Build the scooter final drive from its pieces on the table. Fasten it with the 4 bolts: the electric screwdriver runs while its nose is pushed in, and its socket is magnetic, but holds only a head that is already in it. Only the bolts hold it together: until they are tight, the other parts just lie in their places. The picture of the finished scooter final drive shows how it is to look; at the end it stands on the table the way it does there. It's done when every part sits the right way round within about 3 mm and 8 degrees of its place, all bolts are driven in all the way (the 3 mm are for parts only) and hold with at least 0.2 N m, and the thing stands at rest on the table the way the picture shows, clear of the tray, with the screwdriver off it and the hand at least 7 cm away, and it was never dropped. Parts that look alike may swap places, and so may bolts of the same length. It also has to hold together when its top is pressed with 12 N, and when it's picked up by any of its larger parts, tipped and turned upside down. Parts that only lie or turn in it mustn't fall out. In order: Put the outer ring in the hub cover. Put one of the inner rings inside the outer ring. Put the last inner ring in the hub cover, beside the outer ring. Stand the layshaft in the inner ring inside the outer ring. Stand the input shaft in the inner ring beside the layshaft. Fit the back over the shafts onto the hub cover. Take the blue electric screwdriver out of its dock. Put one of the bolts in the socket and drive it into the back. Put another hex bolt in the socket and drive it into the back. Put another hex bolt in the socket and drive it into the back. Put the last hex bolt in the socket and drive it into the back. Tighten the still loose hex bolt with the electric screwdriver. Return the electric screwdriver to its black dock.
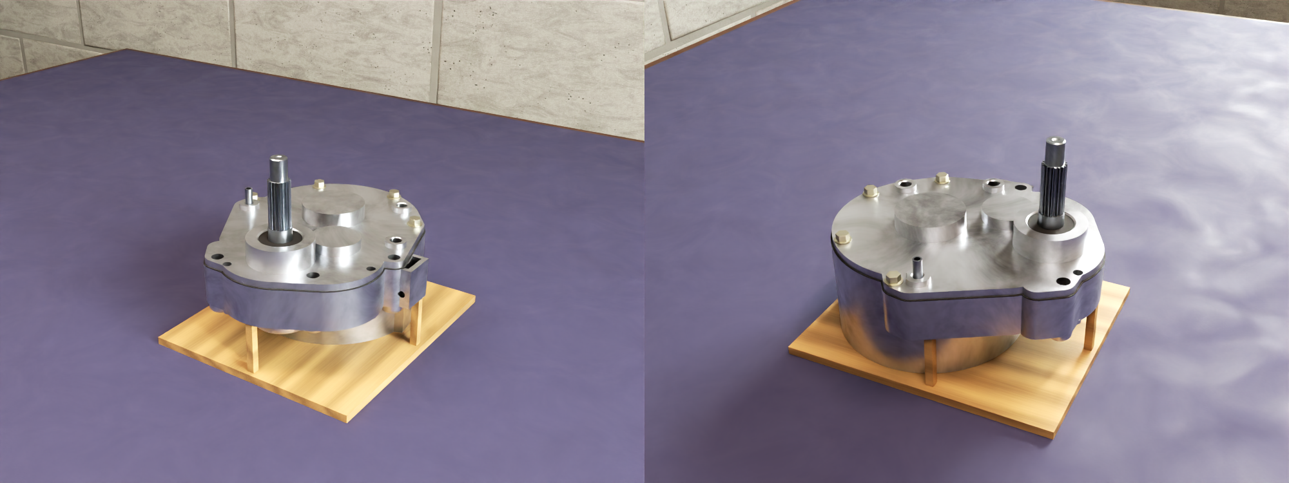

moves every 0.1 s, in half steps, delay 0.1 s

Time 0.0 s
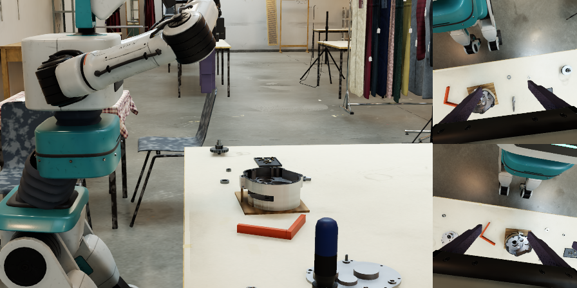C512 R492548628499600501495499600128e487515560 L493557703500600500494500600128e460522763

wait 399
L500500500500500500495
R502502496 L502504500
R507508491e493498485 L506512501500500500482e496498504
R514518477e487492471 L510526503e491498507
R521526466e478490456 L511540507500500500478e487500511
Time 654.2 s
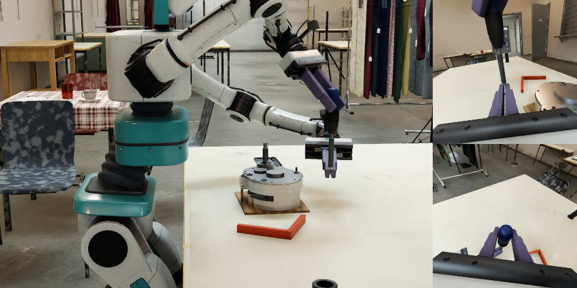C512 R574562638553570452432500427034e524494600 L572605639488522403401500512004e519578747

R500510502
R500512500
R500510500
R500508500
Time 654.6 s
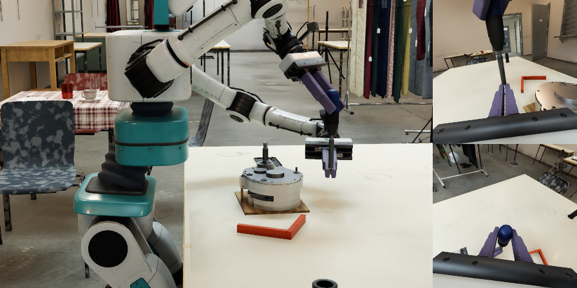C512 R574563638552570451432500427034e525494601 L573605640488522403401500512004e519578747

hold
hold
hold
hold
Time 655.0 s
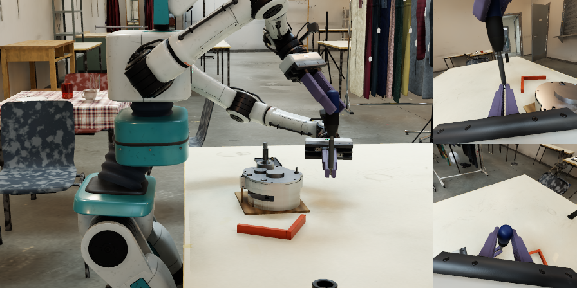C512 R574564638552570451432499427034e525494601 L572605640488522403401500512004e519578748

R500506502
R502504502502500500500
R502502502
R500502502
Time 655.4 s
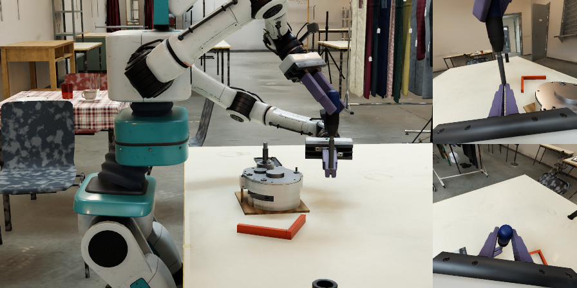C512 R575564638552570451432499426034e525494601 L573605640488522403401500512004e519578747

R500502502
hold
hold
R500504502
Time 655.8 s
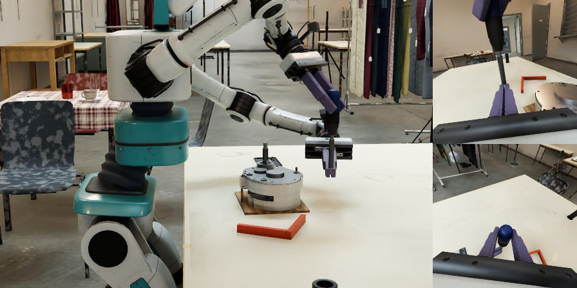C512 R575563638552570451432499427034e525494601 L573605640488522403401500512002e519578747

hold
hold
hold
hold
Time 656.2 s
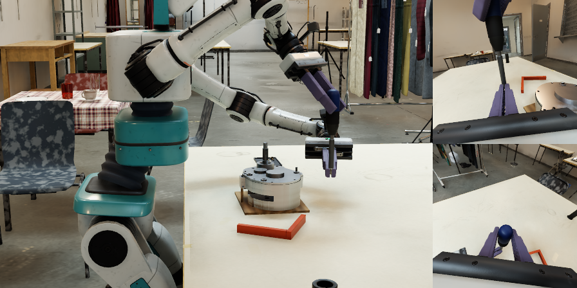C512 R574563638552570451432499427034e525494601 L573605639488522403401500512003e519578747

hold
hold
hold
hold
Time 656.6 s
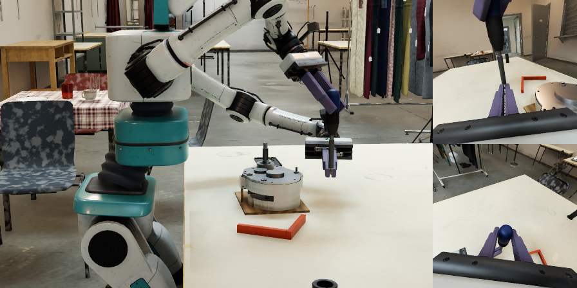C512 R574563638552570451432499427034e525494601 L573605639488522403401500512004e519578747

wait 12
L498496498498500500514
L498496498498500500503
L500496500498500500505
L500500500500500500500
hold
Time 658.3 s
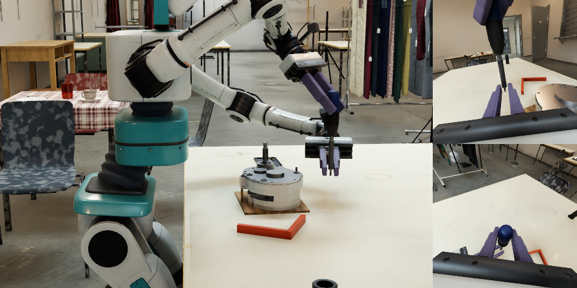C512 R574564638552570452432500426034e525494600 L572604639488521403401500512013e519578747

hold
hold
L500504502500500500514
hold
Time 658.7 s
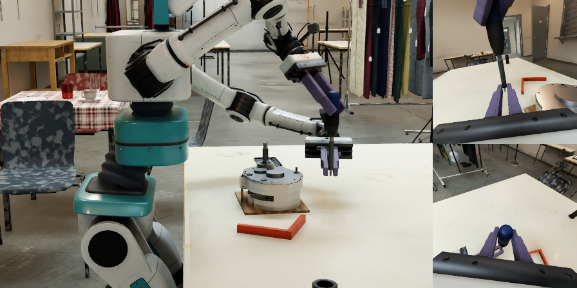C512 R575564638552570452432500426034e525495600 L572604639488521403401500512022e519578747

L500502500500500500486
hold
L500500500
hold
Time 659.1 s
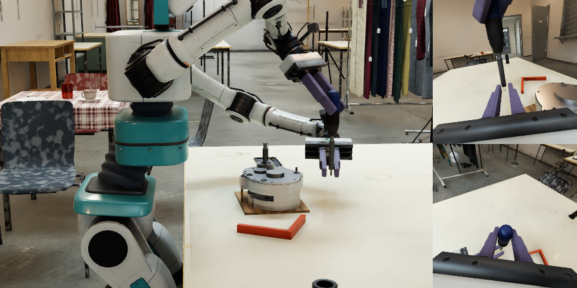C512 R575564638552570452432500426034e525494600 L572605639488521403401500512013e519578747

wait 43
L500500502
R500494500 L499498506
R500488502 L501498512
R493480507500502498500 L500498520502500502500
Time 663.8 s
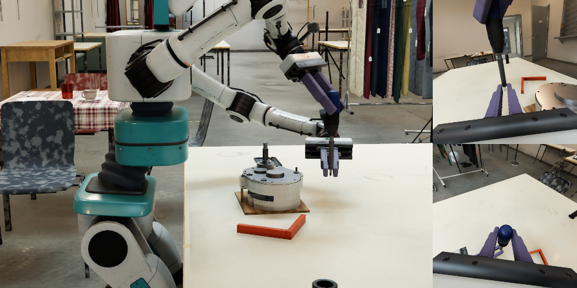C512 R575564638552570452432500426034e525494600 L573604640488521403401500512013e518578748

R485476513498506500500e490482521 L499496528504500504500
R474480524498512500500e486474541 L500494538507498509500e501480534
R463488533500516500500e483474557 L502496546513496513500
R452502546500518500500e483480571 L499498554516494518500
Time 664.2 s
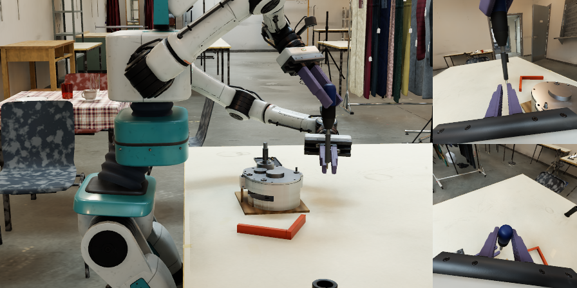C512 R570559642549570448428500431034e522489608 L573604647488525404401494511013e518575755

R445514551500522500500e482484583 L495502558518492522500
R449522547500520500500 L490502559520492526500
R460524538500516500500 L487504557522490526500
R473518526500512500500 L483504555524488526500
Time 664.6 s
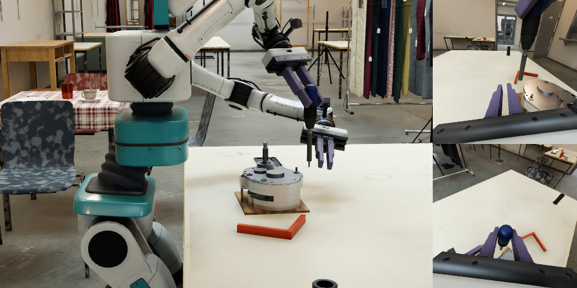C512 R559563653541570442418500442034e520489624 L571604660489536407403476502013e516568767

R484510517 L481504556524488524500
R491504509502502500500 L480504558522488524500
L482504559522486524503
L483504557522486524500
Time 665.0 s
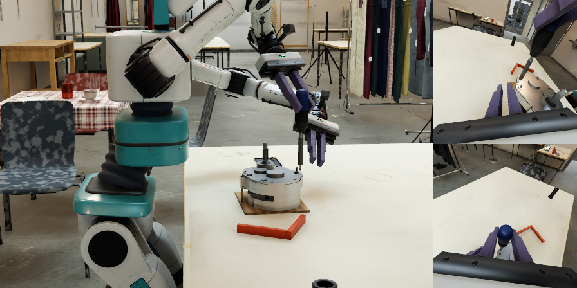C512 R556565656538570440416500446034e520490627 L568605671490548413408461489013e514562775

L483506555522484524500
L483506555522484524500
L483506555522482522503
L481508556522482520495
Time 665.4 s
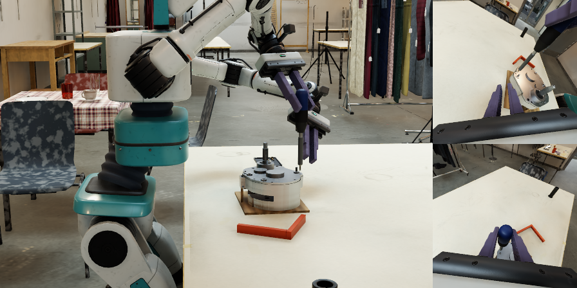C512 R556565656538571440416500446034e520490627 L564607684491560421419449470016e510554782

L478508558522482520500e479462528
L477506556522480520500
L477506554522478520500
L477508554522478518500
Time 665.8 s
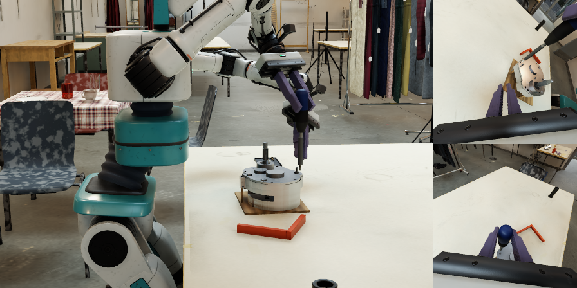C512 R556565656538571440416500446034e520490627 L559609698492573432436444447011e504545790

L477510556522478518500
L477510556521476516500
L477508554521476516500
L477508556521476516503
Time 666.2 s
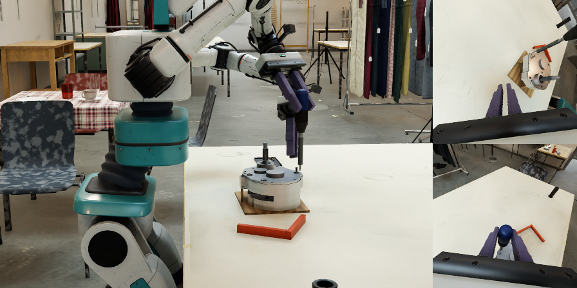C512 R556565656538571440416500446034e520490627 L555611709493581442452446431011e500541794

L479510556523474514500
L479512556523474512500
L481512556521474512500
L480512558521474512503e477484514
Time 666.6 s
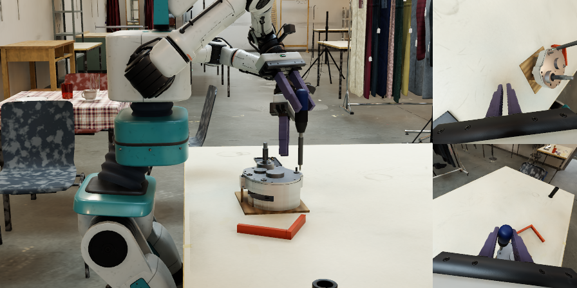C512 R556565656538571440416500446034e520490627 L549613723495590456476456413014e493537798

L478510558521472510496
L477510556521472508500
L477510554519472508500
L478508558520472506505
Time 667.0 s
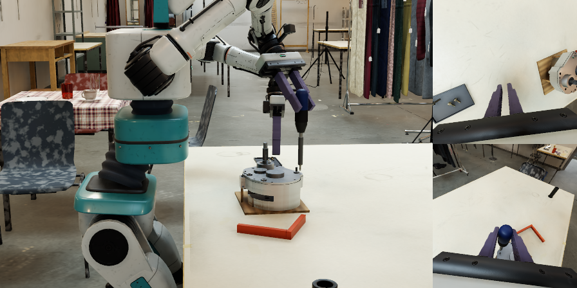C512 R556565656538571440416500446034e520489627 L545615734496595468496468405015e489535801

L480508560520470506500
L478508560520470504500
L476510558522470504500
L479510556520470504500
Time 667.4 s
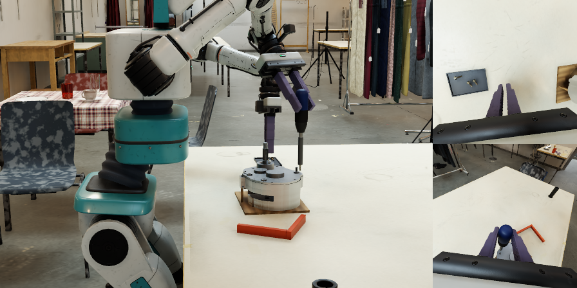C512 R556565656538571440416500446034e520489627 L540617748498598481518482403010e482535804

L481510554518472502500
L482508546516476500500
L485508537514480501500
L490506525510486501500
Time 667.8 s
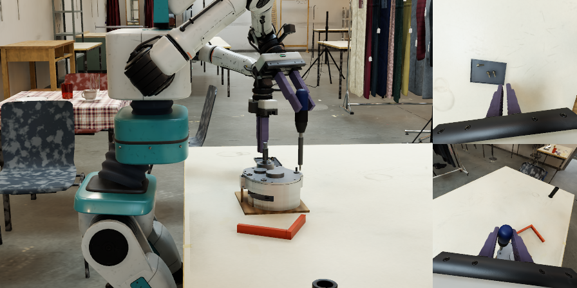C512 R556565656538571440416500446034e520489627 L536619759500600495539495408010e476535805

L493504515506492501500
L495502508
hold
hold
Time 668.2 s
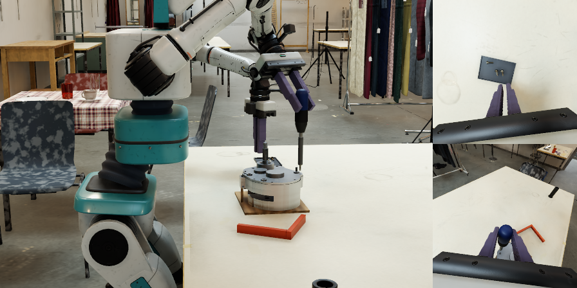C512 R556565656538571440416500446034e520489627 L534620763499600500545500411010e474536806

hold
hold
hold
hold
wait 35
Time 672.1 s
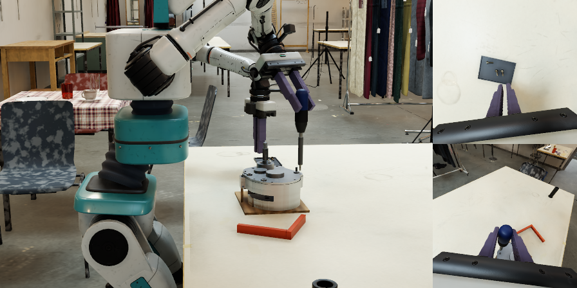C512 R556565656538571440416500446034e520489627 L534620763499600500545500411010e474536806

hold
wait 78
R500500500
R500502500
R502506500
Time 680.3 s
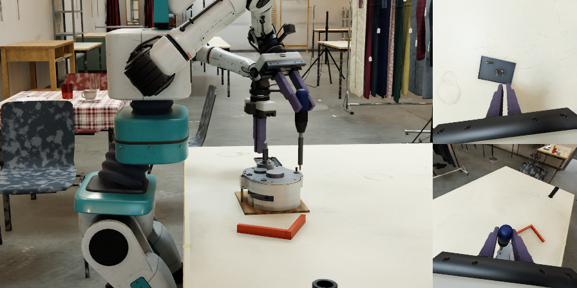C512 R556565656538571440416500446034e520489627 L534620763499600500545500411010e474536806

R502508500
R502508500
R500508502
R498508502
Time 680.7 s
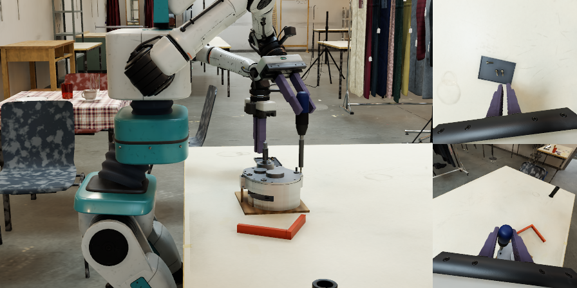C512 R557567656538571440416500446034e521490627 L534620763499600500545500411010e474536806

R498506502
R500510500
R500512500500500502500
hold
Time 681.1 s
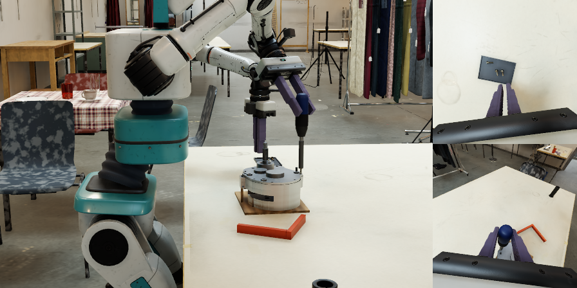C512 R557568656539570440416501446034e521491628 L534620763499600500545500411010e474536806

hold
hold
hold
hold
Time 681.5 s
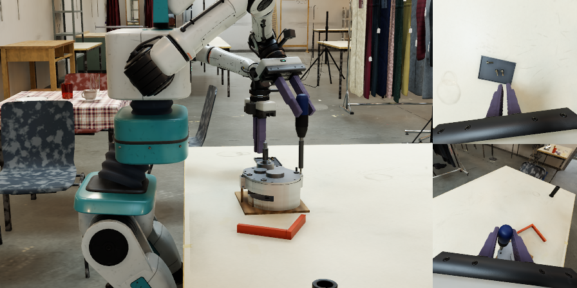C512 R557568656538570440416500446034e521491628 L534620763499600500545500411010e474536806

hold
hold
hold
hold
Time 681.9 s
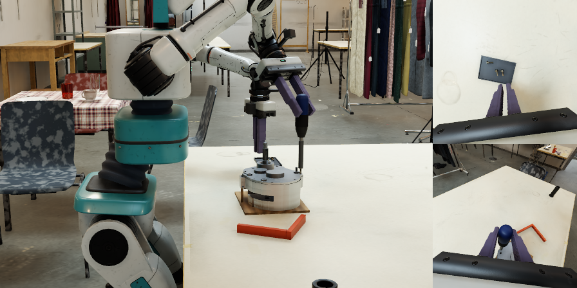C512 R557568656538570440416500446034e521491628 L534620763499600500545500411010e474536806

R500504498
R500500498
R500498498
R500496500
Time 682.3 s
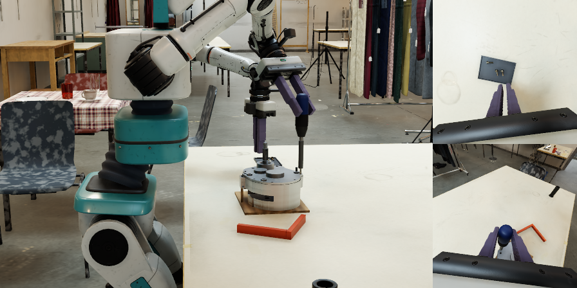C512 R557568656538570440416500446034e521491628 L534620763499600500545500411010e474536806

hold
hold
R498498502
hold
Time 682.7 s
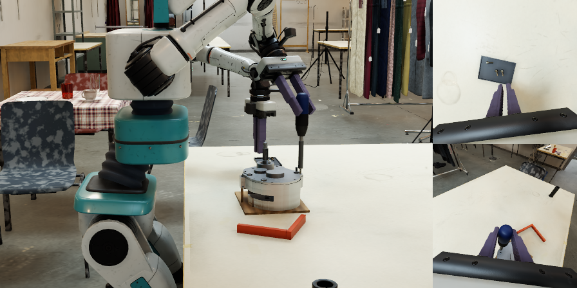C512 R557568656538571440416500446034e521491628 L534620763499600500545500411010e474536806

R498500502
R498500500
R498500498
hold
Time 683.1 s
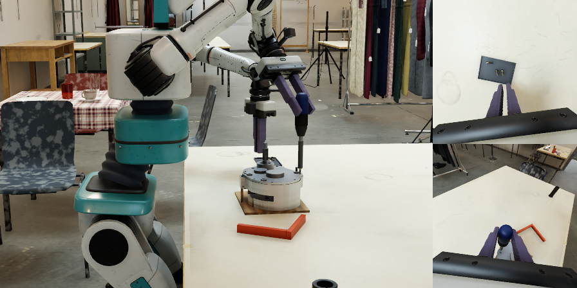C512 R556568656538570440416500446034e521491628 L534620763499600500545500411010e474536806

R500502498
R500500498
R500500498
R500500498
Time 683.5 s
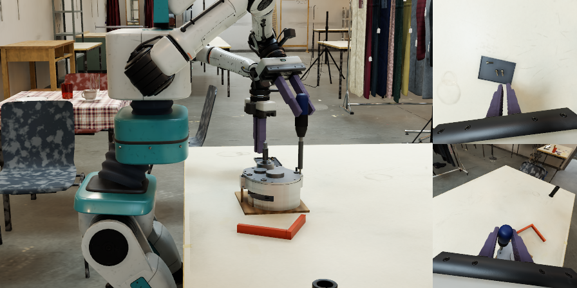C512 R557568656538571440416500446034e521491628 L534620763499600500545500411010e474536806

R502500498
hold
R502498500
hold
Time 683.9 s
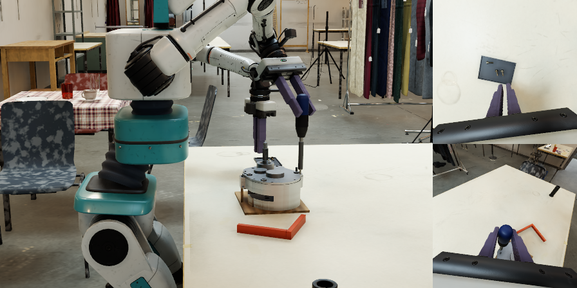C512 R557568655538571441416500446034e521491627 L534620763499600500545500411010e474536806

R502498502498500498500
R502498502
R502498502
R502498502
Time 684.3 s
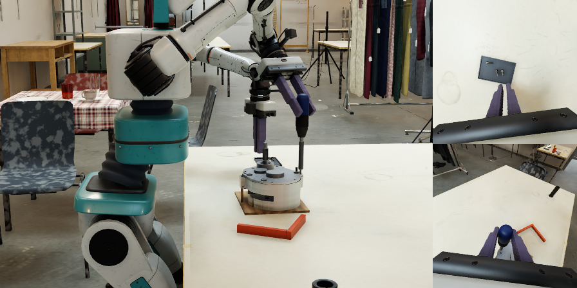C512 R557568656538571440416499446034e521491628 L534620763499600500545500411010e474536806

R500496502
hold
R498498502
hold
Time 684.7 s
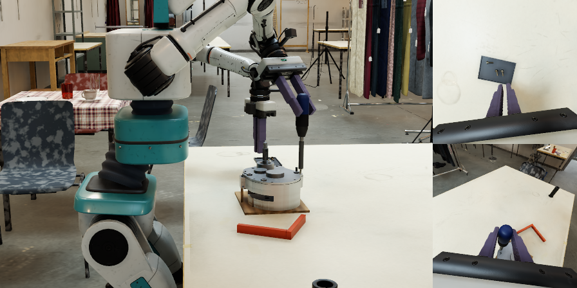C512 R557568656538570440416500446034e521491628 L534620763499600500545500411010e474536806

R498498500
R496498500
R498498498
hold
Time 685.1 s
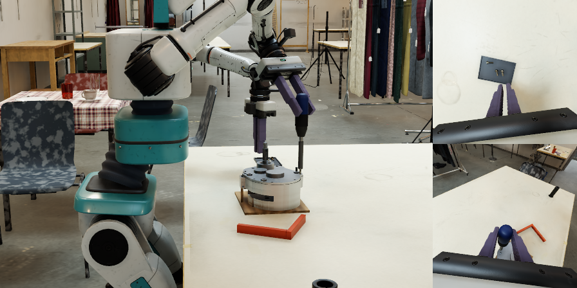C512 R557568656538570440416500446034e521491628 L534620763499600500545500411010e474536806

R500502498
R500504500
R502504500
R502504500
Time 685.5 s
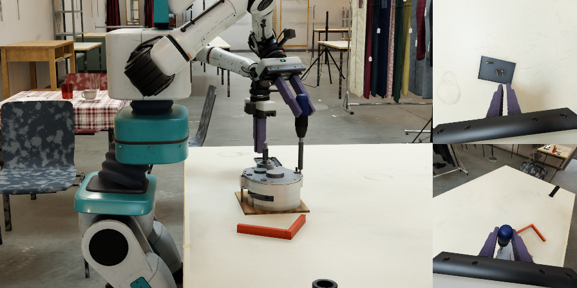C512 R557569656538571440416500446034e521491628 L534620763499600500545500411010e474536806

R500502500
hold
hold
hold
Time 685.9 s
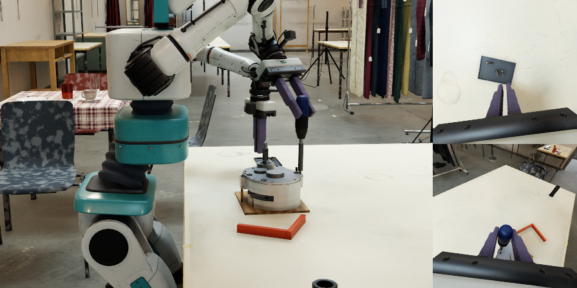C512 R557569656538571440416500446034e522491628 L534620763499600500545500411010e474536806

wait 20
R500500500
R500502502
R500504500
R500504500
R500504498
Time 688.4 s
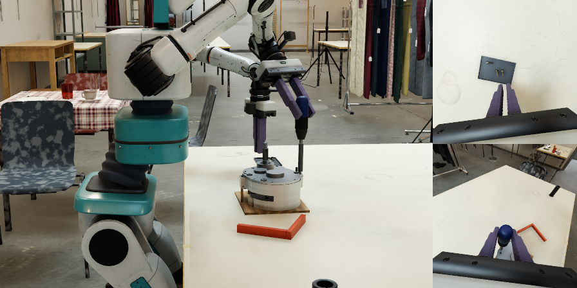C512 R557570656538570440416500446034e522492628 L534620763499600500545500411010e474536806

R502504498
R502506498
hold
hold
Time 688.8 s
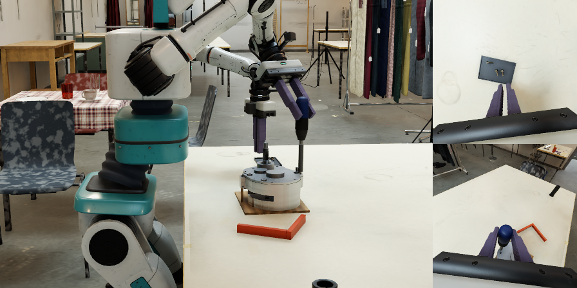C512 R557570656538571440416500446034e522492628 L534620763499600500545500411010e474536806

hold
hold
R502504500
hold
R502506500
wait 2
R500506500
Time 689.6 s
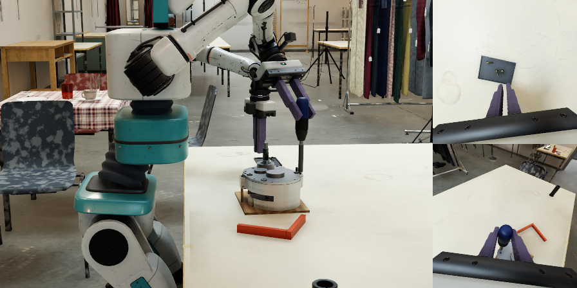C512 R557571656538570440416500446034e522492628 L534620763499600500545500411010e474536806

hold
hold
R502506500
hold
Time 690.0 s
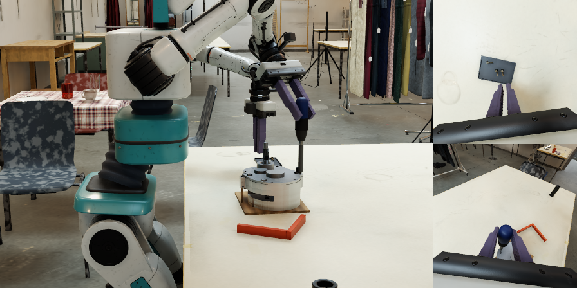C512 R557571656538570440416500446034e522492629 L534620763499600500545500411010e474536806

R502508500
hold
hold
R502506498
